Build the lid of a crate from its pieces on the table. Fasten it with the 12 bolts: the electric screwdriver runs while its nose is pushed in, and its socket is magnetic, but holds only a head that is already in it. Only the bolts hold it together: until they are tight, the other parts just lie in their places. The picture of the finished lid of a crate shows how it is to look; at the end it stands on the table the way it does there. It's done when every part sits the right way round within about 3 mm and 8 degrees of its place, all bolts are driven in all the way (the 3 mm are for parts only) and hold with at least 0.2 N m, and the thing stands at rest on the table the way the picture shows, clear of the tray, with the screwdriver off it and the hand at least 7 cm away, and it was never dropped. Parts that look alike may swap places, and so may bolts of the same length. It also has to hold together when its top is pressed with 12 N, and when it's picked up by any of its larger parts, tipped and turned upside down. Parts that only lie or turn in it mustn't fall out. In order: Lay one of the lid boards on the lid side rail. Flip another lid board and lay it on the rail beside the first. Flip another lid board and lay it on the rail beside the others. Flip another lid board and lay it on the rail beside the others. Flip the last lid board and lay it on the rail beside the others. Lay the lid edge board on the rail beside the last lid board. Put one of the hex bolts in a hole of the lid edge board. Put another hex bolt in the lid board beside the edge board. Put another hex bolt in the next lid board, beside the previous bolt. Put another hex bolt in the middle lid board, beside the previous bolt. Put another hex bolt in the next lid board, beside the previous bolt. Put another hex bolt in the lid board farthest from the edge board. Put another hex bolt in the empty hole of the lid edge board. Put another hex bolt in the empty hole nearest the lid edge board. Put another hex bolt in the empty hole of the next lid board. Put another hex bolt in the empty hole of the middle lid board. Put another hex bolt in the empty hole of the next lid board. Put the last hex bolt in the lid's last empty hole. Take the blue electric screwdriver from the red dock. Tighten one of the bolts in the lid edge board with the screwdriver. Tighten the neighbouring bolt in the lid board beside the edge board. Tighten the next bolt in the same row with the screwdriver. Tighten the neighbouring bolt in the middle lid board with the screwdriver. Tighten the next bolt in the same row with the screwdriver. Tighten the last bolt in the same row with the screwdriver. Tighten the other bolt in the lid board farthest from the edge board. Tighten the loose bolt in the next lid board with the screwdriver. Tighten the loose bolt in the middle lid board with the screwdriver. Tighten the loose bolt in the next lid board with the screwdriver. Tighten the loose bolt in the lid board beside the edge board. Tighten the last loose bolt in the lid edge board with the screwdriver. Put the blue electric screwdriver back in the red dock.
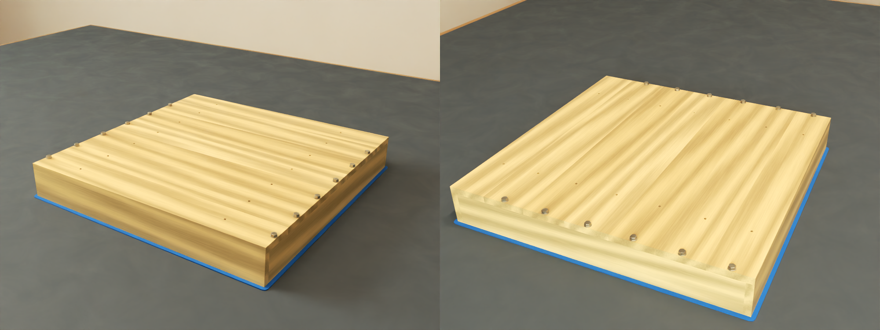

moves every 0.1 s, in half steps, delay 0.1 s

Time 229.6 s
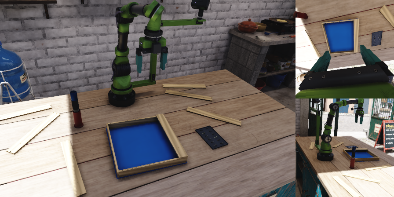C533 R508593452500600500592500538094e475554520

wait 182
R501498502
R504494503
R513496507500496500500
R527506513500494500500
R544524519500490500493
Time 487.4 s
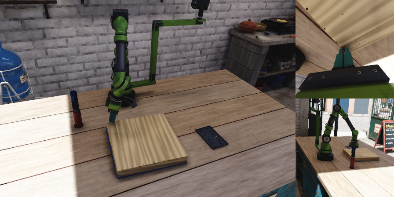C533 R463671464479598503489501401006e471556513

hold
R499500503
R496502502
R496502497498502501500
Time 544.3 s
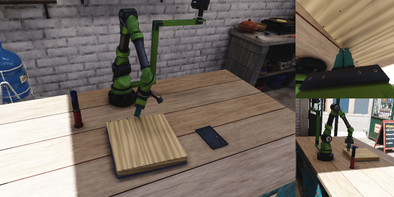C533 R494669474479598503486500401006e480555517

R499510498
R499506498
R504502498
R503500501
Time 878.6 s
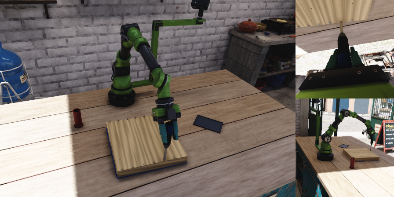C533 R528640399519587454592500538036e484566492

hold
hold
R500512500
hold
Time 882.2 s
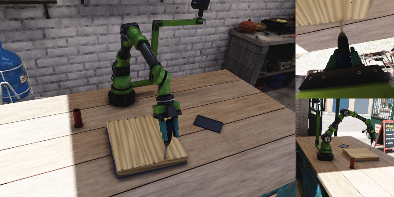C533 R528637400519587454593500538036e483566493

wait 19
R511498503
R526496506
R540492511
R548492513
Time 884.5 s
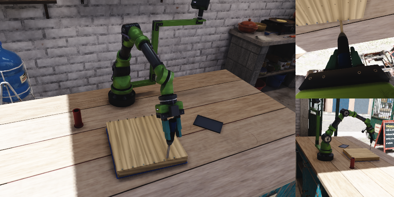C533 R532637401519587454593500538036e485566493

R538498512
R522504507
R508508502
R503510501
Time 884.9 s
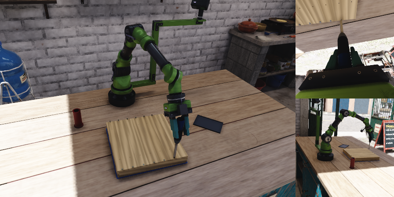C533 R539637402519587454593500538036e488567493

R500512500
R500512500
R501514502
R500512500
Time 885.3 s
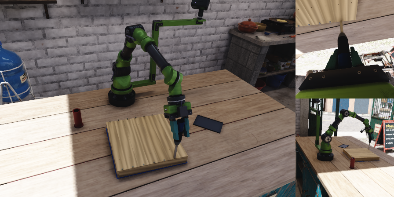C533 R539639403519587454593500538036e489567493

hold
hold
hold
hold
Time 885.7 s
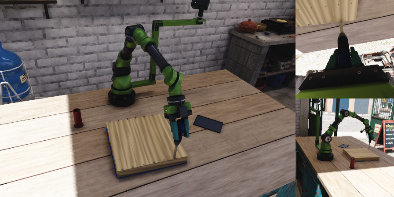C533 R539639403519587454593500538036e489567493

hold
R500510500
R501512502
R501514502
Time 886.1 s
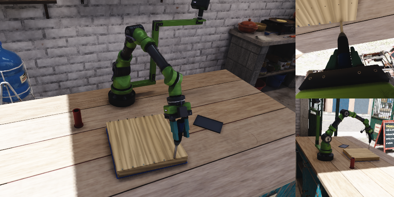C533 R539639403519587454593500538036e489567493

R501514502
hold
hold
hold
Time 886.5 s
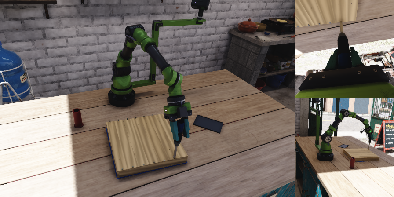C533 R539640403519587454592501538036e489567493

hold
R500512500
hold
hold
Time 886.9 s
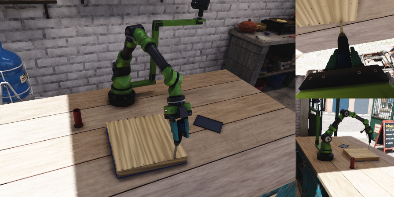C533 R539640403519587454592500538036e489567493

hold
R501514502
hold
hold
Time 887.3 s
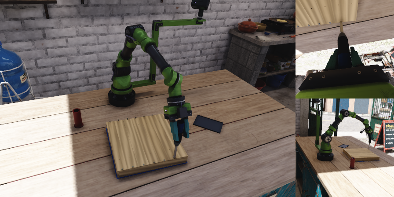C533 R539640403519587454592501538036e489567493

hold
R500512500
hold
hold
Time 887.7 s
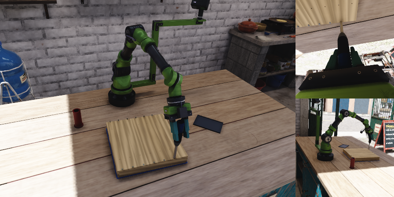C533 R539640403519587454592501538036e489567493

hold
hold
hold
R500512500
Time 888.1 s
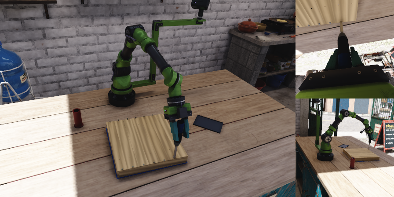C533 R539640403519587454592500538036e489568493

R500514500
hold
hold
hold
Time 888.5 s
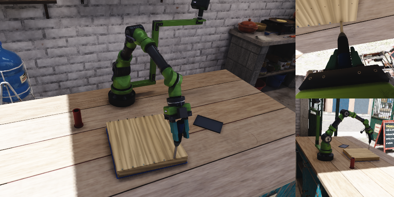C533 R539640403519587454592500538036e489568493

hold
hold
hold
hold
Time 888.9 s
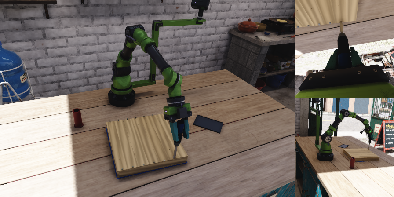C533 R539640403519587454592500538036e489568493

R501514502
hold
hold
hold
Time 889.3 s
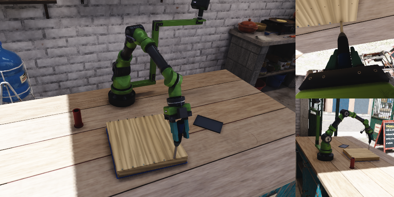C533 R539641403519587453592501538036e489568493

hold
hold
hold
hold
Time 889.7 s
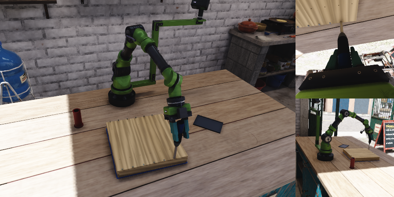C533 R539641403519587453592501538036e489568493

hold
hold
hold
hold
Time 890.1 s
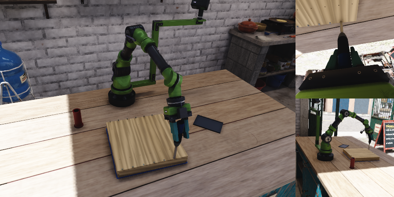C533 R539641403519587454592501539036e489568493

hold
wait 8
R500510500
R500504500
R500498500
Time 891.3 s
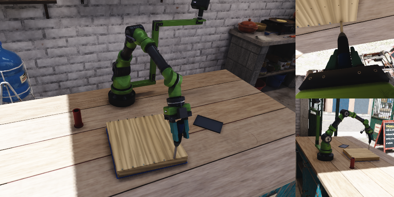C533 R539641403519587454592500538036e489568493

R500490500
R500486500
R500482500
R500482500
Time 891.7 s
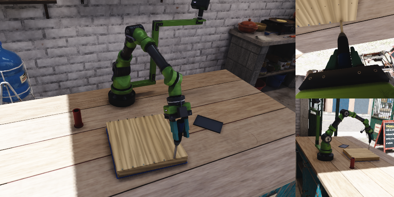C533 R539639403519587454593500538036e489567493

hold
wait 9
R501498502
R500494504500498500500
R498490508
